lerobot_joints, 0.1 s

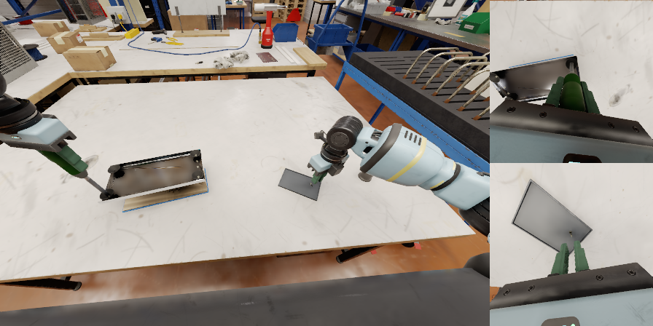R joints 88 50 -67 100 71 -92 -155, 512 -291 59, 0 0 -100, 34 -94 0, 12. L joints 121 67 -82 103 94 -101 24, 480 390 236, -1 0 -100, 22 98 0, 30. Torso joints 399. Base. Camera 194 -6 539, 65 -5 -76, -8 -100 0
{"right_j1.pos": 87.5, "right_j2.pos": 50.0, "right_j3.pos": -66.8, "right_j4.pos": 99.6, "right_j5.pos": 71.4, "right_j6.pos": -92.4, "right_j7.pos": -154.7, "right_grip.pos": 11, "left_j1.pos": 121.4, "left_j2.pos": 67.1, "left_j3.pos": -82.3, "left_j4.pos": 103.4, "left_j5.pos": 94.5, "left_j6.pos": -100.8, "left_j7.pos": 24.3, "left_grip.pos": 28, "t1.pos": 398.6, "forward.pos": 0.0, "left.pos": 0.0, "turn_left.pos": 0.0}

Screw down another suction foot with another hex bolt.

{"right_j1.pos": 87.5, "right_j2.pos": 50.0, "right_j3.pos": -66.8, "right_j4.pos": 99.6, "right_j5.pos": 71.4, "right_j6.pos": -92.4, "right_j7.pos": -154.7, "right_grip.pos": 11, "left_j1.pos": 121.4, "left_j2.pos": 67.3, "left_j3.pos": -82.3, "left_j4.pos": 103.9, "left_j5.pos": 94.5, "left_j6.pos": -100.9, "left_j7.pos": 24.6, "left_grip.pos": 1, "t1.pos": 398.6, "forward.pos": -0.1, "left.pos": -0.1, "turn_left.pos": 0.0}
